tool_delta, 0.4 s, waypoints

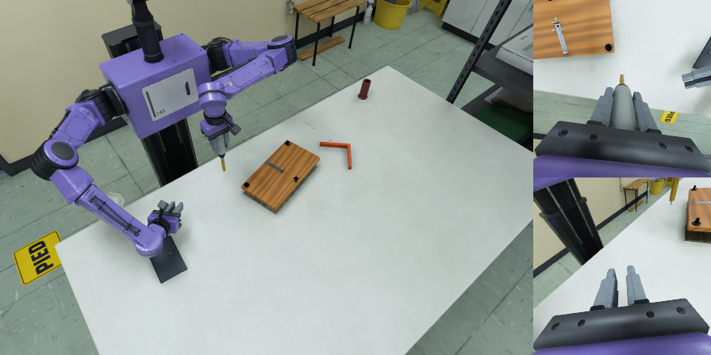R -312 997 633, 16 45 88, 98 -1 -17, 19. L -153 838 774, 1 100 -2, -79 0 -61, 32. Base. Camera 1088, 0 79 61, 100 0 0

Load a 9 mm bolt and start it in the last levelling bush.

R473478453564455450500 L497395509501500500468 B500500500
